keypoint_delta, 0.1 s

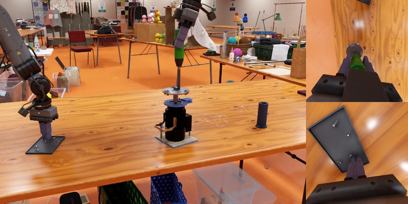R -420 461 1075, 1 100 3, -96 0 29, 2. L 87 107 1076, -34 94 -3, -9 0 100, 37. Base. Camera 1236, 0 29 96, 100 1 0

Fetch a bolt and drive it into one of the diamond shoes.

R500500500496501501505501498 L500503501504500462497499535 B500500500
